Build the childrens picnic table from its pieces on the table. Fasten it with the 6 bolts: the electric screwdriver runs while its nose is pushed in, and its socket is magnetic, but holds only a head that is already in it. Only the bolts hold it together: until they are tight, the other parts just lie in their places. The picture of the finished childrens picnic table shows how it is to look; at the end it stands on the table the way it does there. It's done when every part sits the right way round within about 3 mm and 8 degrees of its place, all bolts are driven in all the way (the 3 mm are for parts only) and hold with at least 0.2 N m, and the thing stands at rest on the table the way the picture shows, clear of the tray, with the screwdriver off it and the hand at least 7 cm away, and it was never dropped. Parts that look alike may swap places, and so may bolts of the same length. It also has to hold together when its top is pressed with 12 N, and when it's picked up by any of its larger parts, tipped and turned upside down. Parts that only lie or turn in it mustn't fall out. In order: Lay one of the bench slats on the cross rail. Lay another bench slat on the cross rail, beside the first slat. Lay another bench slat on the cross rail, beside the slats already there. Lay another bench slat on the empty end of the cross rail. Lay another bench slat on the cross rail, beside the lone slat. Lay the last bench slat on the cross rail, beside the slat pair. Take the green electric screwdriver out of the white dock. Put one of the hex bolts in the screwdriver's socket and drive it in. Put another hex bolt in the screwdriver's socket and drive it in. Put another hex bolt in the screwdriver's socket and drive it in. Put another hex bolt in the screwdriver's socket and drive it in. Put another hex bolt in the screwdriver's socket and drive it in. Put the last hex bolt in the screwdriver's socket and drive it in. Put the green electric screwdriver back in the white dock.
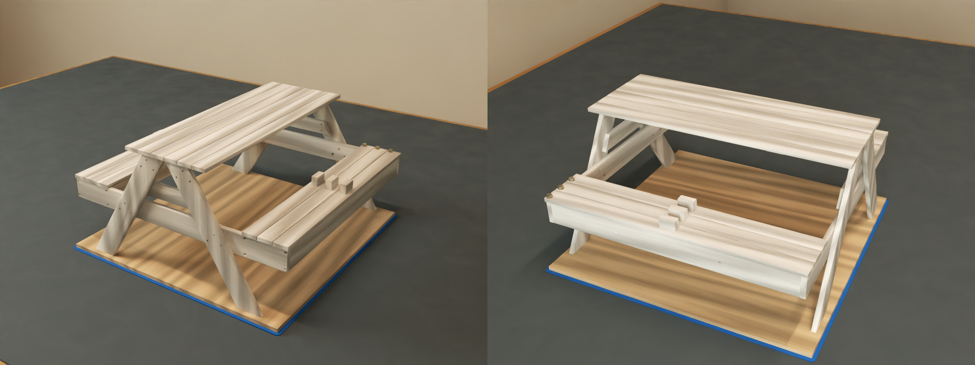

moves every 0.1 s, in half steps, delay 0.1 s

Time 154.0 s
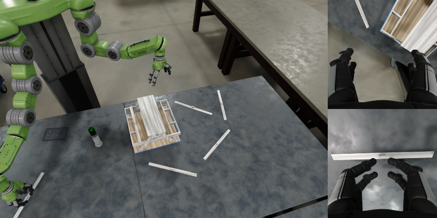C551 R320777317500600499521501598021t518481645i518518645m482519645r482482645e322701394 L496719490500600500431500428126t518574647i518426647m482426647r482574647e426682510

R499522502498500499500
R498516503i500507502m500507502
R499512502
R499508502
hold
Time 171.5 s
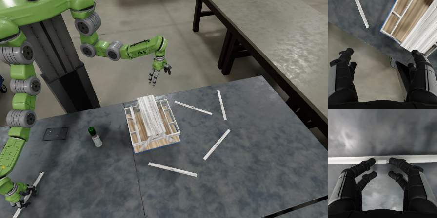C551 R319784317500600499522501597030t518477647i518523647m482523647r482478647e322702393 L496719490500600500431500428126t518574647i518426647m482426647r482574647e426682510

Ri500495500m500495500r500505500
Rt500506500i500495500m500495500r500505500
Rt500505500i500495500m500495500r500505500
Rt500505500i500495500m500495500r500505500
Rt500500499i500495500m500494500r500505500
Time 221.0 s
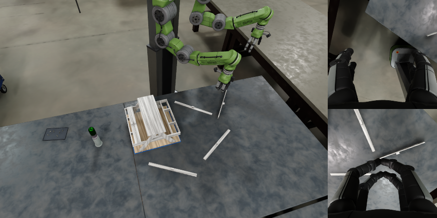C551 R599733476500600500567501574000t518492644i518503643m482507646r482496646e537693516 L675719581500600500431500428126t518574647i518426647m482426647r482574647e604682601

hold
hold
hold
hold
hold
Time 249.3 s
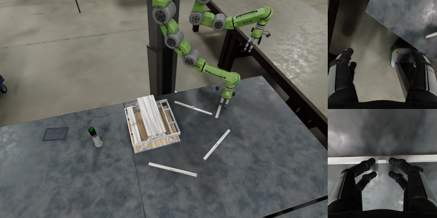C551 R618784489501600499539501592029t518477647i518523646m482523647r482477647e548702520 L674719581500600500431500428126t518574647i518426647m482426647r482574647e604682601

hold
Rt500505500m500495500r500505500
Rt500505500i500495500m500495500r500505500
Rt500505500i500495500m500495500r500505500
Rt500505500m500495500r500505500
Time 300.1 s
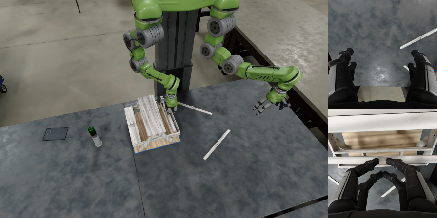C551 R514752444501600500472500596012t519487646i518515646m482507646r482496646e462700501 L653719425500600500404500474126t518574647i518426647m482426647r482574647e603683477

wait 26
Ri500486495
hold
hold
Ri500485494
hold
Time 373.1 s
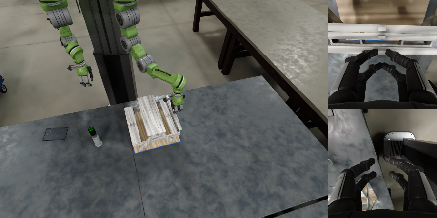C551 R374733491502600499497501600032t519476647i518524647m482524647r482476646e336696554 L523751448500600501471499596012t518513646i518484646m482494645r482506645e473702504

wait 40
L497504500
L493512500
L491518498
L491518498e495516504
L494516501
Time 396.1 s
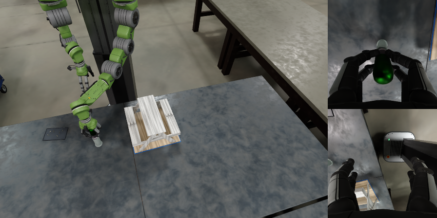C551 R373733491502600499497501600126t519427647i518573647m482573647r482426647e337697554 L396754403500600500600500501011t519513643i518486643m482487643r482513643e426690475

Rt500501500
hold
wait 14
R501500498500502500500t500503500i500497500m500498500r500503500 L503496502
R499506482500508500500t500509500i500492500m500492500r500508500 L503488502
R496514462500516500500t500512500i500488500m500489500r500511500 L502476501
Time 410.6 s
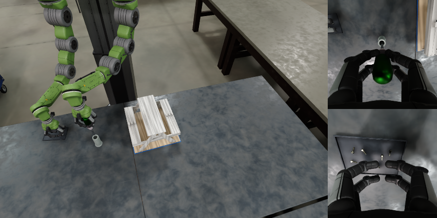C551 R325784417500600495599500515011t519486630i518514631m482513631r482486631e342711496 L396727403500600500600500501010t519513643i518487643m482487643r482513643e425681474

R500514503
R500508503500500500500
hold
hold
hold
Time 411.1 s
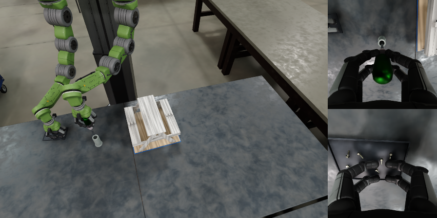C551 R325788418500600494599500513011t519486630i518514631m482513631r482486631e342711496 L396727403500600500600500501010t519513643i518487643m482487643r482513643e425681474

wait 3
R502500501
R503504502
R502506504
R502508504
R500510503
Rt500500501
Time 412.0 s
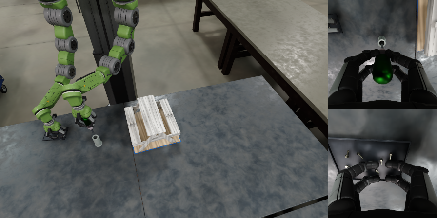C551 R326788417500600494599501513011t519487630i518513630m482513631r482486631e342711496 L396727403500600500600500501010t519513643i518487643m482487643r482513643e425681474

Rt500500502
R502506504i500500502m500499500r500502500
R502508504t500500501i500499501m500498499r500503499
Rt500502499i500496499m500494497r500506497
Rt500503499i500494498m500493496r500507496
Rm500494497
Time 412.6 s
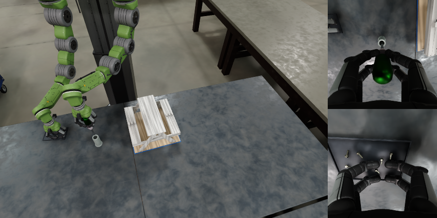C551 R326789417500600494599501513008t519488629i518512629m482511630r482489630e342711495 L396727403500600500600500501010t519513643i518487643m482487643r482513643e425681473

hold
Rt500502501i500498500m500497500r500502500 L500496503
R502506507r500503500
hold
R504508505i500499501
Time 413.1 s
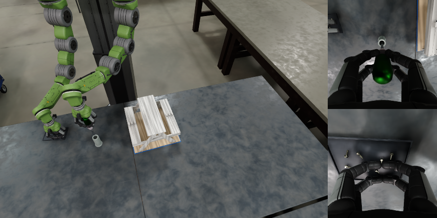C551 R325789417500600494599501513000t519492627i518507627m482506628r482493628e342711495 L396727403500600500600500501010t519513643i518487643m482487643r482513643e425681473

Rt500500502i500500501m500499500r500501500
Rt500499502i500501502
Rt500500502
Rt500502501i500498500m500496498r500504498
Ri500497500
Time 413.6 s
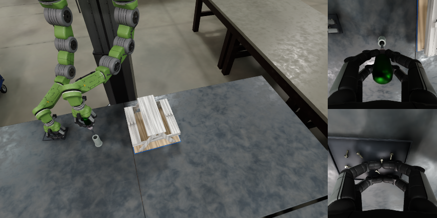C551 R325789417500600494599501513000t519492627i518507627m482507629r482493629e342711495 L396727403500600500600500501010t519513643i518487643m482487643r482513643e425681473

hold
Rm500496498r500504498
hold
Rt500502500
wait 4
R502508507
R502506507
R502504507
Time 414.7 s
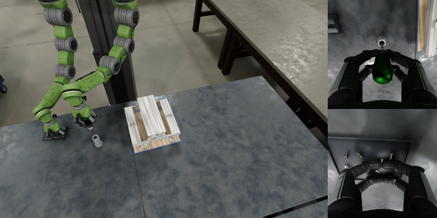C551 R325789417500600494599501514000t519492628i518507628m482506629r482494629e342711495 L396727403500600500600500501010t519513643i518487643m482487643r482513643e425681473

R502502507i500497499
R502498507
R504494505i500496499
R502488504t500503500m500495498r500505498
R500480503i500496498
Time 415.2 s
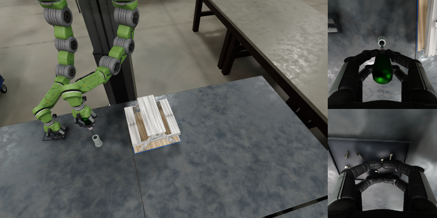C551 R326789418500600494599500513000t519493629i518507628m482506629r482494629e342711496 L396727403500600500600500501010t519513643i518487643m482487643r482513643e425681473

R500482503t500503499i500495497
hold
Rm500494498
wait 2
Rr500506497
hold
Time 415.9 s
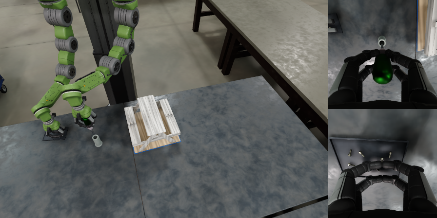C551 R326786418500600494599500513000t519493629i518507629m482506630r482494630e342711496 L396727403500600500600500501010t519513643i518487643m482487643r482513643e425681474

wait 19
Ri500494496
hold
hold
hold
hold
hold
hold
hold
hold
hold
hold
hold
R503492502t500505497i500490493m500491494r500510494 L505494506
R506476502t500510493i500483487m500484488r500517488 L515488516
R512460504500506500500t500515490i500478482m500478482r500523482 L525486526499500504500
R521452508500518500500 L535490534500502517500
R534450515502532501500i500477481m500477482 L541494536502500531500
R547444518502546501500m500478483 L544498535500500540500
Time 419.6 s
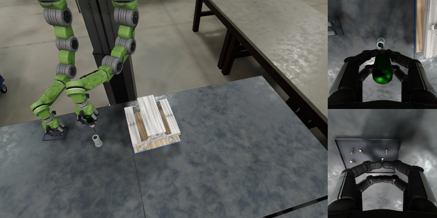C551 R327780418500600494600500508000t519494629i518507629m482505629r482495629e344711498 L400725407496600499600504501010t519513643i518487643m482487643r482513643e429683478

R554438521503554500500 L542498534500500543500
R558436523503558500500 L539500534501500546500
R559436524503558500500 L536498532501500546500
R559436524504560498500 L534500531501500546500
R559436524502560497500 L532500527501500546500
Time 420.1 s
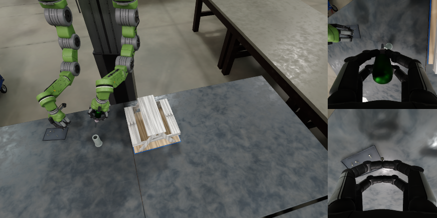C551 R340764424497600495593501463000t519494629i518507630m482505629r482495629e348712503 L409725415459591499591541501010t519513643i518487643m482488643r482513643e444692489

R562434521502560497500 L531504526501500546500
R564436521504560498500 L532502524501500546500
R564436521504560498500 L531504526501500546500
R563438522502558497500e517470498 L530504527501500546500
R564438525502558497500e516458502 L530504527499500544500e523522520
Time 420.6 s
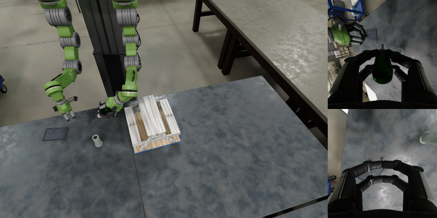C551 R356748429497600498562500421000t519494629i518507630m482505629r482495629e352709504 L416725422427568499568573501009t519513643i518487643m482488643r482513643e453698498

R562438524502558497500 L530502527498500546500
R559442524501558498500 L528506529499500544500
R556442519501554498500 L527504530501500546500
R546452519501544498500 L529504532499502544500
R532464517501534498500 L524504535499502544500
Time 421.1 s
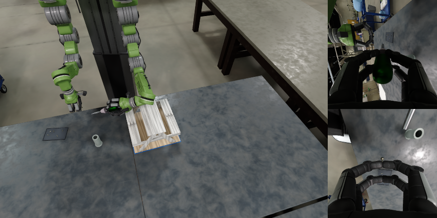C551 R372733435498600500516500401000t519494629i518507630m482505629r482495629e356698505 L423726428406534498534594501009t519513643i518487643m482488643r482513643e458702503

R514480511501518498500 L503502532499500542500
L481502528501500536500
R499500502501500498500 L465502516500500523500
L462500507500500510500
L475498504
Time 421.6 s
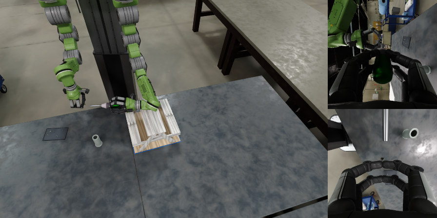C551 R376728437499600501500501400000t519494629i518507630m482505629r482495629e357693506 L423727435400502498502600500009t519513643i518487643m482488643r482513643e459705506

hold
hold
hold
hold
hold
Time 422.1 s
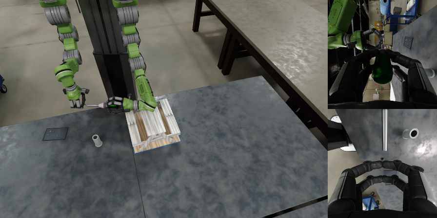C551 R376728437500600501500501400000t519494629i518507630m482505629r482495629e357693506 L420727435400501499501600500009t519512643i518487643m482488643r482513643e457706507

L499498502
Ri500476480
L499498502499500502500
hold
hold
hold
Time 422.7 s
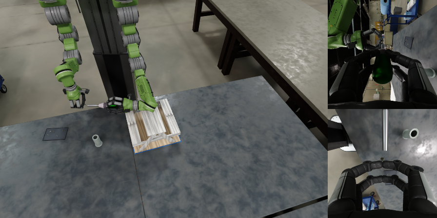C551 R376728437500600501500501400000t519494629i518507630m482505629r482495629e357693506 L420727435400500499500600500009t519512643i518487643m482488643r482513643e458706506

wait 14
Ri500476479
hold
hold
hold
Rt500514491
hold
hold
hold
hold
hold
hold
hold
hold
hold
Ri501476478
Rt499513491i501476479m500479484r500522484
Ri501477480r500521485
Rt500512492i501477480m500480485r500520485
hold
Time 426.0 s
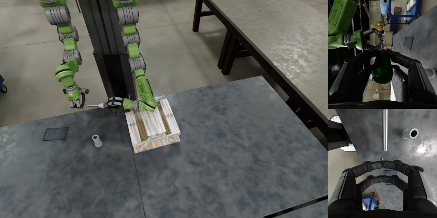C551 R376728437500600501500501400000t518494630i518507630m482505629r482495629e357693506 L420727435400500499500600500009t519512643i518487643m482488643r482513643e458706506

Ri501478481m500480486r500520486
Rt500511492i501478481m500481486
Ri501478481r500519486
hold
hold
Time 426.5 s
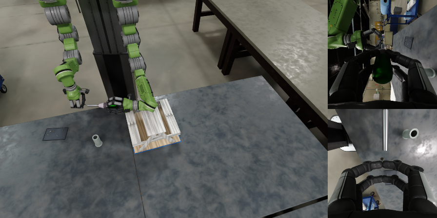C551 R376728437500600501500501400000t518494630i518507630m482505629r482495629e357693506 L420727435400500499500600500009t519512643i518487643m482488643r482513643e458706506

L495494506501500498500
L492488511500500497500
R498498503t500511493 L486486512500500497500
L483488510498500496500
L482492507
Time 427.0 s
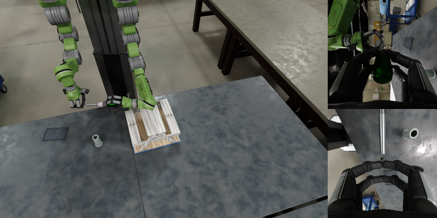C551 R376728437500600501500501400000t518494630i518507630m482505629r482495629e357693506 L418725436400502498502600500009t519512643i518487643m482488643r482513643e457706509

L489496504
L493498502
L496498502502500501500
L495496504513500500500
L495496504526500499500
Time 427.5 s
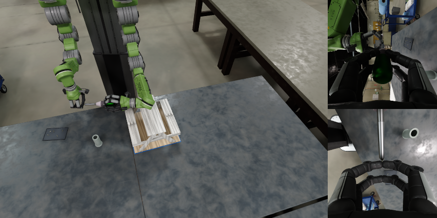C551 R376728437499600501500501400000t518494630i518507630m482505629r482495629e357693506 L416725437400503498503600501009t519512643i518487643m482488643r482513643e456706510

L496496502536500499500
L496498502540498500500
L496498502540498500500
L496498502540498500500
L498498503540498500500
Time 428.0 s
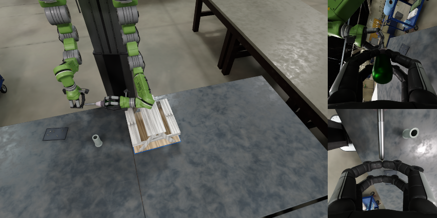C551 R376728437499600501500501400000t518494630i518507630m482505629r482495629e357693506 L416724437400505498504595532009t519512643i518487643m482488643r482513643e455705510

L496500505540498500500
L496498505539500502500
L498496503539500502500
L498496503540498500500
L497496500540498500500
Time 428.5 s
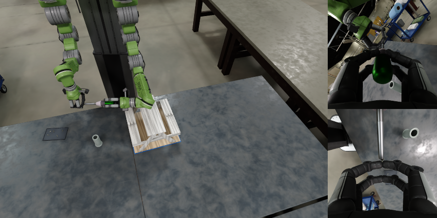C551 R376728437499600501500501400000t518494630i518507630m482505629r482495629e357693506 L416724437400505499503578562009t519512643i518487643m482488643r482513643e456704510

L497498500540498500500
L497500500540500500500
L496500502540498500500
L496500502538498499500
L496500505538498499500
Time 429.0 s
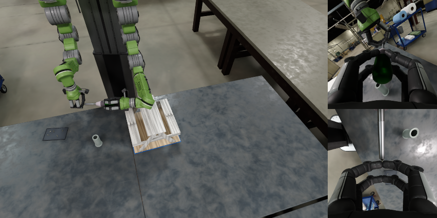C551 R376728437499600501500501400000t518494630i518507630m482505629r482495629e357693506 L416724436400505498501552585009t519512643i518487643m482488643r482513643e456702509

L496498505540498500500
L496498505540498500500
L498498503540500500500
L498498503540500500500
R502498501 L497498500540498500500
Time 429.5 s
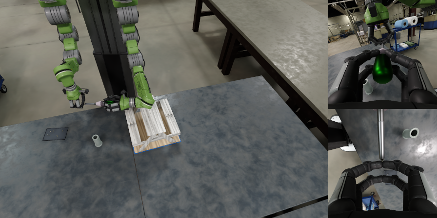C551 R376728437499600501500501400000t518494630i518507630m482505629r482495629e357693506 L416725437400506499500520598009t519512643i518487643m482488643r482513643e456701509

L497498500540498500500
L496498502540498500500
L498498503528500499500
L498498503513500500500
hold
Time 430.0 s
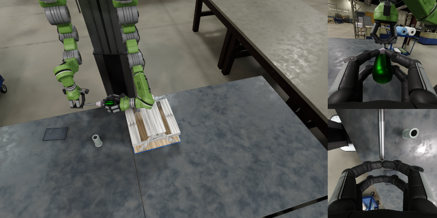C551 R376728437499600501500501400000t518494630i518507630m482505629r482495629e357693506 L416725436400506500499490599009t519512643i518487643m482488643r482513643e456699508

hold
hold
hold
hold
hold
Ri500478480
hold
hold
hold
hold
hold
hold
hold
hold
hold
Rt500510494
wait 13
L496498502490502500500
L494500501476502499500
L494500501464502501500
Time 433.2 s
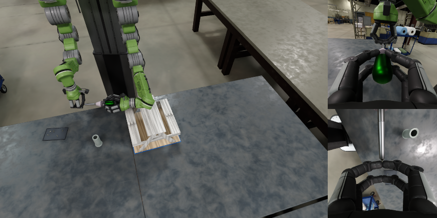C551 R376728437499600501500501400000t518494630i518507630m482505629r482495629e357693506 L416725436400506500499494600009t519512643i518487643m482488643r482513643e456699508

L495498504460502500500
L496496505460502500500
L496496505460502500500
L495496504459502502500
L496496502459502502500
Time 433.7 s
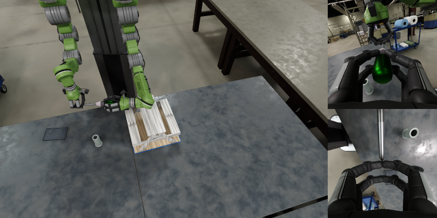C551 R376728437499600501500501400000t518494630i518507630m482505629r482495629e357693506 L416725436400506499501528596009t519512643i518487643m482488643r482513643e456701509

L494496501460502500500
L494498501460502500500
L496500502460502500500
L498500503460502500500
L496498505460502500500
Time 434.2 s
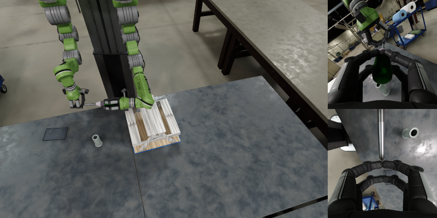C551 R376728437499600501500501400000t518494630i518507630m482505629r482495629e357693506 L416725436400506499502559581009t519512643i518487643m482488643r482513643e456702509

L496498505459502502500
L496498505459502502500
Ri499478479 L495496504460502500500
Ri499478479 L495494504460502500500
Ri499478479 L496496502460502500500
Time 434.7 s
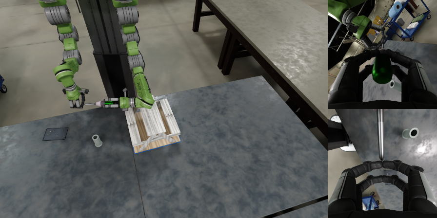C551 R376728437499600501500501400000t518494630i518507630m482505629r482495629e357693506 L416724437400505498503583556009t519512643i518487643m482488643r482513643e455704510

Ri499478479 L494498501460504500500
Ri499478479 L496498499460504500500
Ri499478479 L496500502459502502500
Ri499478479 L496500505459502502500
Ri499478479 L496498505460502500500
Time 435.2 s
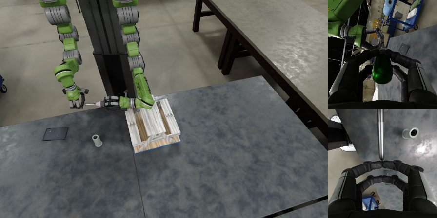C551 R376728437499600501500501400000t518494630i518507630m482505629r482495629e357693506 L416725436400504498504597524009t519512643i518487643m482488643r482513643e456705510

Ri499478479 L496496505460502500500
Ri499478479 L495498504470502500500
Ri499478479
Ri499478479 L499498502496500502500
Ri499478479 L498498503499500502500
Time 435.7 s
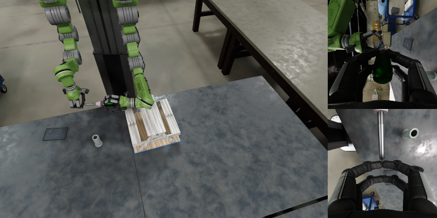C551 R376728437500600501500501400000t518494630i518507630m482505629r482495629e357693506 L415725437400504499504600500009t519512643i518487643m482488643r482513643e455706510

Ri499478479
Ri499478479
Ri499478479
Ri499478479
Ri499478479
Ri499478479
Ri499478479
Ri499478479
Ri499478479
Rt500510495i499478479
Ri499478479
Ri499478479
Ri499478478
Ri499478478
Ri499478478
Ri499478478
Ri499478478
Ri499478478
Ri499478478
Ri499478478
Ri499478478
Ri499478478
Ri499478478
Ri499478478
Ri499478478
Ri499478478
Ri499478478
Ri499478478
Ri499478479m500482487r500518487
Rt500508496i499480481m500484489r500516489
Rt500507497i499481482m500485490r500515490
Rt500506498i498482484m500486491r500514491
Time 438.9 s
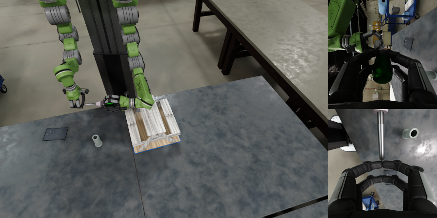C551 R376728437500600501500501400000t518494630i518507630m482505629r482495629e357693506 L415725437400504498504600500009t519512643i518487643m482488643r482513643e455707510

Rt500505498i498483484m500487492r500513492
Ri498483484
Ri498484485m500488492r500512492
Ri498484485
Rt500505499i498484486
Ri498485486m500488493 L499496502506500499500
Rt500504499i498485486r500512493 L498496503520500500500
